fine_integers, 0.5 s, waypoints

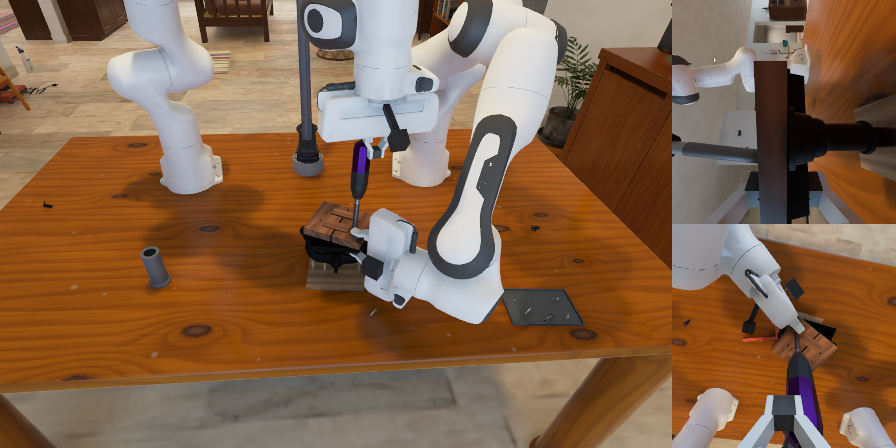R 501 121 331, 0 0 -100, 17 -98 0, 0. L 521 94 133, -64 -77 0, 0 0 -100, 34. Camera 1118 3 669, -78 6 -63, 7 100 1
50071,12116,33149,-31277,-2743,-30,0,52085,9379,13266,-6624,-18140,18212,3365

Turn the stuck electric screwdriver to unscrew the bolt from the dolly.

49726,12213,33049,-31281,-2754,0,0,52031,9447,13081,-6659,-18231,18145,0
